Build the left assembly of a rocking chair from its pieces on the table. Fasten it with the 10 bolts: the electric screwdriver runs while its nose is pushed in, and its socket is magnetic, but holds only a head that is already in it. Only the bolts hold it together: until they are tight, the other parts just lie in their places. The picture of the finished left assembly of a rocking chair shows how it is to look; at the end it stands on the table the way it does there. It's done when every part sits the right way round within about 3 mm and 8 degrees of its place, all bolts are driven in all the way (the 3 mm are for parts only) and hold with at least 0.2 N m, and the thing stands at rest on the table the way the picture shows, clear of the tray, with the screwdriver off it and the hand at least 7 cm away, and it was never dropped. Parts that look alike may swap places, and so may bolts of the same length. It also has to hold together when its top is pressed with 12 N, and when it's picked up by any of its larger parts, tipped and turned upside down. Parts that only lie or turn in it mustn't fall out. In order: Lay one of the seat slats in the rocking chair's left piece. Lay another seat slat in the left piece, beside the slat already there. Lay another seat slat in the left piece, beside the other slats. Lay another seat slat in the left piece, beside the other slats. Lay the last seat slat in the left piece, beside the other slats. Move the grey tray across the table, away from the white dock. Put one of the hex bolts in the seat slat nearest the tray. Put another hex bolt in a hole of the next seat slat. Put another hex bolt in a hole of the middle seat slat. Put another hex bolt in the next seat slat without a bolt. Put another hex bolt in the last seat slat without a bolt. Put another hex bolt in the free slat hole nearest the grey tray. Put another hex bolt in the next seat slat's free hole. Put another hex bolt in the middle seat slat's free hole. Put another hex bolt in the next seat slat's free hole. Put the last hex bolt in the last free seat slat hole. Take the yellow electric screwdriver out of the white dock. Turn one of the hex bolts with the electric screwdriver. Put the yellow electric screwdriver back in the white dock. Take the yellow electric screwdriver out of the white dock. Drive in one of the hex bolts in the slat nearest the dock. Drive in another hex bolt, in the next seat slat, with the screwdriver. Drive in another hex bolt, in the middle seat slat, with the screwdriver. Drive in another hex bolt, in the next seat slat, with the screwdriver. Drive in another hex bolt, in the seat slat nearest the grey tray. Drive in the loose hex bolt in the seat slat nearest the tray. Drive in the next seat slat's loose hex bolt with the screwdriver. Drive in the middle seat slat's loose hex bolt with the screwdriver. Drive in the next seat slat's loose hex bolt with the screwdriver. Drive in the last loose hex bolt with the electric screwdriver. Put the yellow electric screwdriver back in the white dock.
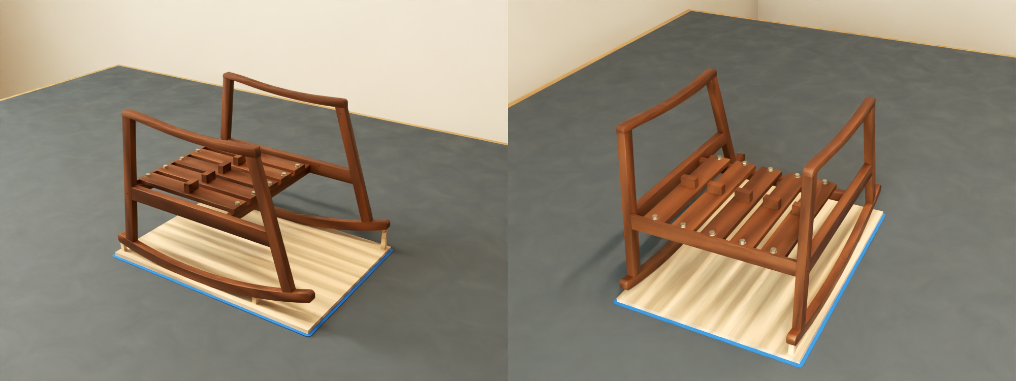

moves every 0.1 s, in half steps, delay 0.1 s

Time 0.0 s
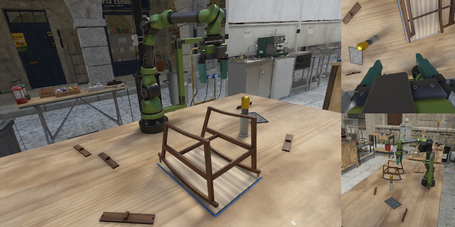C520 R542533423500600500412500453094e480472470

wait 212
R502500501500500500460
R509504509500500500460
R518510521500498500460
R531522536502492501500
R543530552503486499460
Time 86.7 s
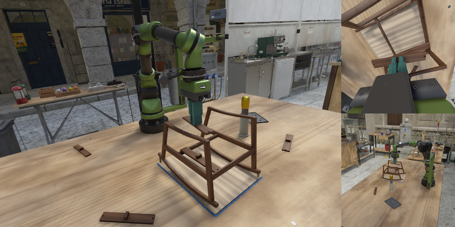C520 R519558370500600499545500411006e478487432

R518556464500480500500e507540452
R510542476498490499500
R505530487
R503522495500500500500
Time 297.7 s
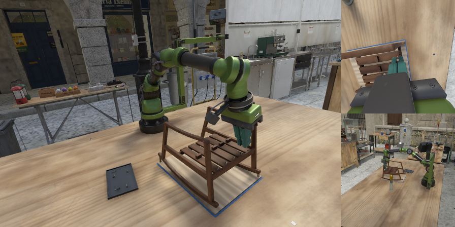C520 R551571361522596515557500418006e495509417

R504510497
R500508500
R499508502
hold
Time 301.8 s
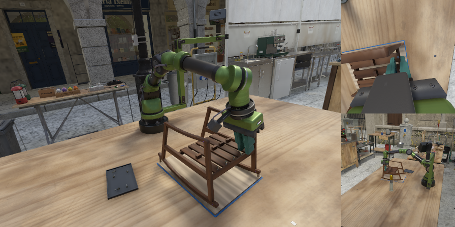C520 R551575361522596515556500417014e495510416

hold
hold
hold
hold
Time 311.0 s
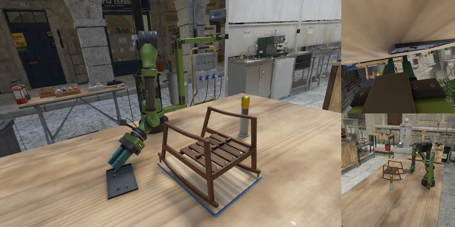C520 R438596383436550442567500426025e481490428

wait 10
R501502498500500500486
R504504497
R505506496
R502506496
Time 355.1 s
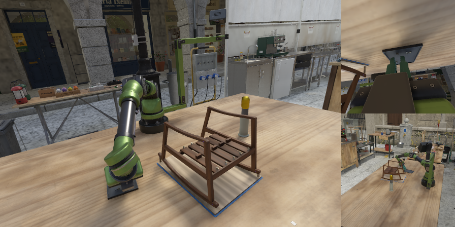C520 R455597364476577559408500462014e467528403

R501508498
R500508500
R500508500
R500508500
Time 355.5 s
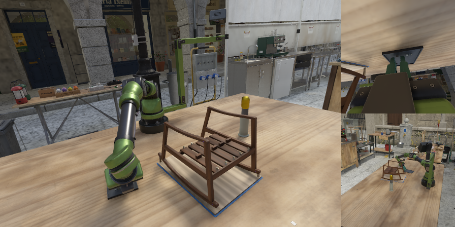C520 R455599364476577560408500462014e467529403

R501506498
hold
R500500500
R500500500500500500486
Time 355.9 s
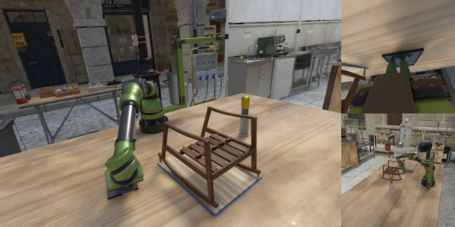C520 R455600364476577559408500462014e467530403

hold
hold
R500502500
hold
hold
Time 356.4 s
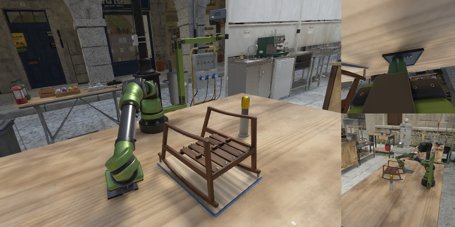C520 R455600364476577559408500462006e467530403

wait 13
R500500500
R499492502
R501480503
R506458505496500498500
R513436514496498495500e491434522
R526424525490494488500
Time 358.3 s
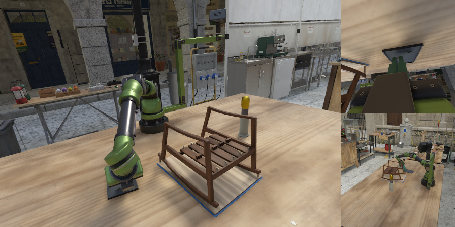C520 R456594365476578558408500461006e466521406

R540420536484492483500
R549424545479490480500
R553430550474488475500
R559436551471488474500
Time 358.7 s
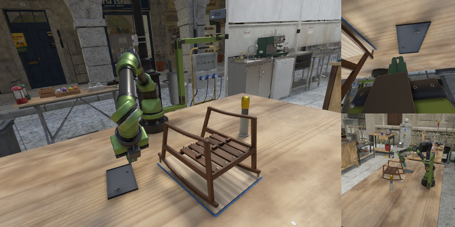C520 R465577373483588545411506454006e462496421

R564442551468488474500
R570448552466488474500
R574452552465488473500
R583464543459488470500
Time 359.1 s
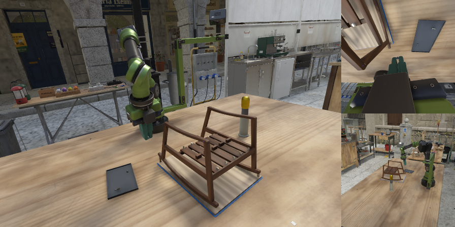C520 R480565384498598521418510444006e463479446

R594480531455488470500
R603494506453488469500
R606504483451490468500
R596516471454492472500
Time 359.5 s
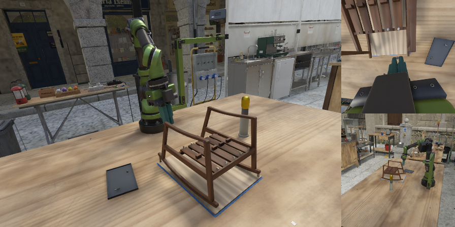C520 R500561389520597488425507434006e469473464

R584528469460494477500
R562536476473496483500
R539538486485498490500
R522532491494498495500
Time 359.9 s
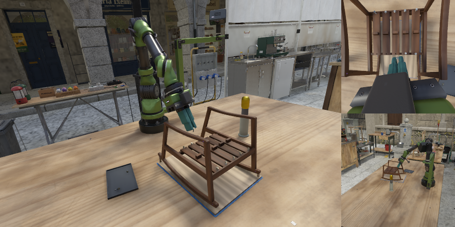C520 R516568383534587465428500430006e469473460

R510524494
R504516497
R502512501
R500510500
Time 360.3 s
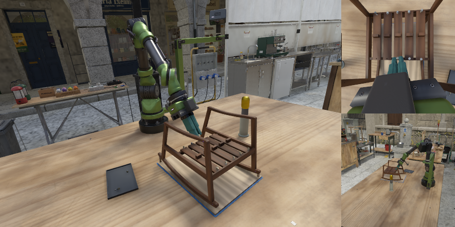C520 R518572382536586464429500430006e468474456

R500506500
R502502501
hold
R500500500
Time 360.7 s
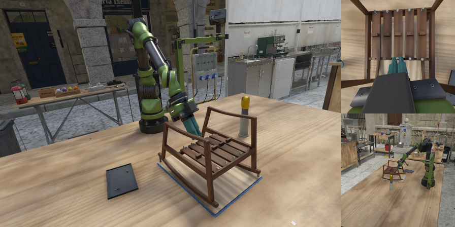C520 R518573383536586464429500430006e468475456

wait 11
R500502500
R500504500
R502506501
hold
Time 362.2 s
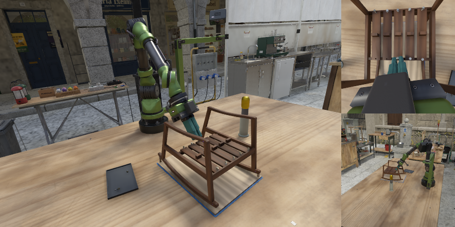C520 R518574383536586464429500430006e468475455

R500504500
R500504500
R499504502
R499506502
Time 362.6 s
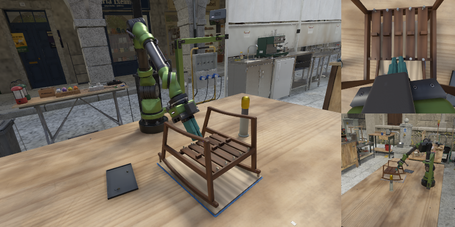C520 R519575383536586464429500430006e468475455

hold
hold
hold
hold
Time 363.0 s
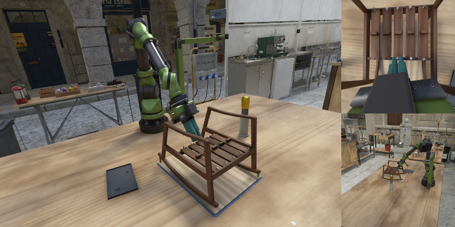C520 R518575383536586464429500430006e468475454

hold
hold
R500504500500500500515
R500504500500500500508
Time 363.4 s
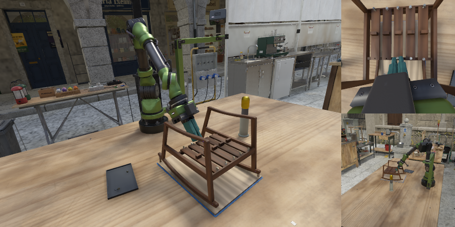C520 R518575383536586464429500430006e468475454

hold
hold
hold
hold
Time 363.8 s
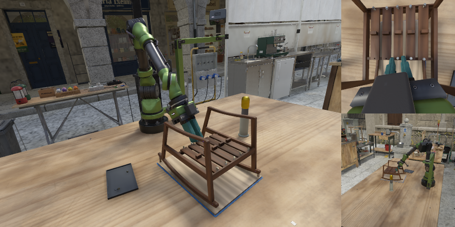C520 R518576383536586464429500430014e468475454

hold
hold
hold
hold
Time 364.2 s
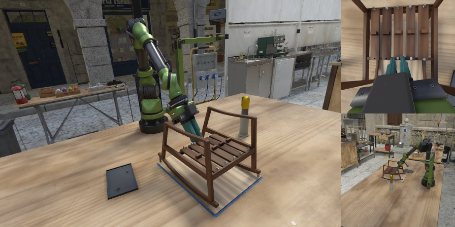C520 R518576383536586464429500430014e468475454

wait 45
R500498500
R499488502
R493476505
R476468517505500503500
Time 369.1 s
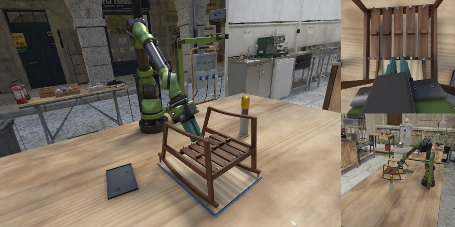C520 R518574383536586464429500430014e468474456

R454464528514502507511
R425472536528508515500
R405482539543512522500
R396494536550512526500
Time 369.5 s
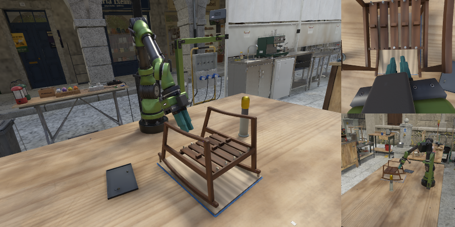C520 R506568389528593476426505433014e469472465

R396504527552512529500
R397512512551514531500e464522423
R398518497551516531500
R402528485550514533500
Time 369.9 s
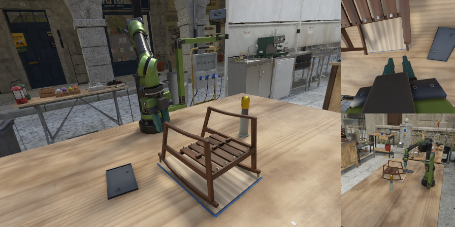C520 R484568394507599512418512444025e462476451

R411538476551512536500
R417546473550512535500
R424554472547512536500
R433560472545510535500
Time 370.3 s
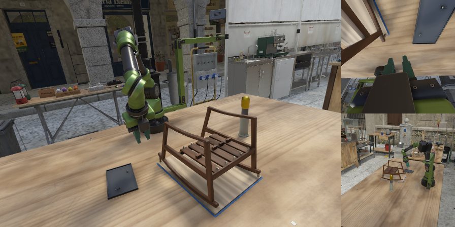C520 R465577389487587548410510457025e459493426

R444564473542508533500
R457560478530506525500
R472552485517504515500
R484538492507502508500
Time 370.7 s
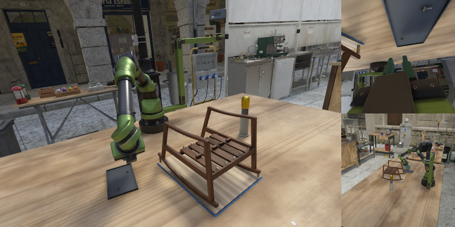C520 R454589384475567570407502464025e462513410

R493526496503500504500
R496518498502498501500
R498514499
R501510498500500500500
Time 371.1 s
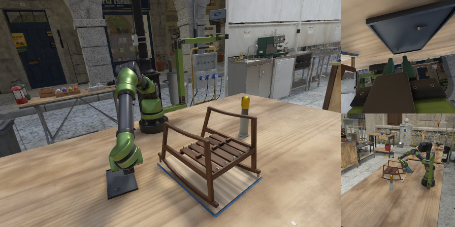C520 R452595383473564572407500464025e463517408

R501508498
hold
R500502500
hold
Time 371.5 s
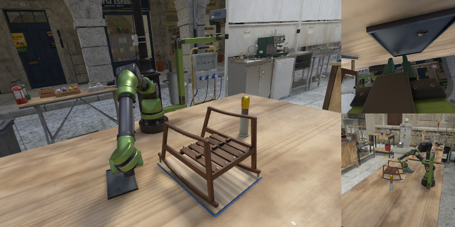C520 R452596383473564572407500465025e463518407

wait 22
R500500500500500500486
R498502499
R494504499
R494506499
hold
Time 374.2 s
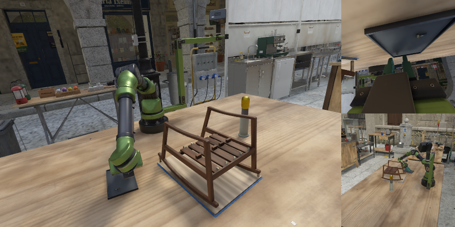C520 R451597383473564572406500465014e462518407

R500506500
R500508500
R502510501
R502508501
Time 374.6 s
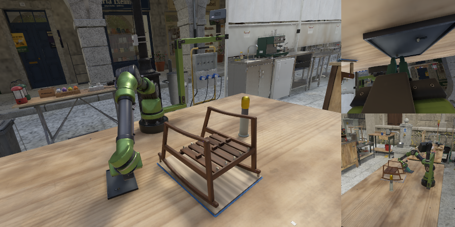C520 R451599383473564572407500464011e462519407

R500506500
R500506500
hold
R500502500500500500489
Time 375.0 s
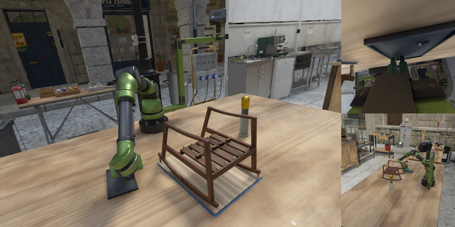C520 R452600383473564572406500465011e462520406

hold
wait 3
R500502500
hold
hold
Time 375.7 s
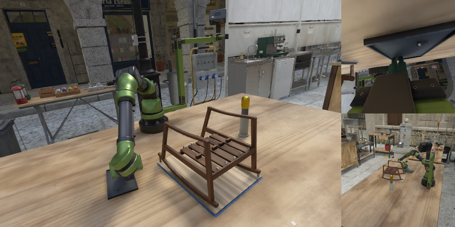C520 R452600383473564572406500465006e462520406

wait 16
R500500500
R500490500
R502478501498500499500
R508456506496498495500
R515438515490496488500e483432536
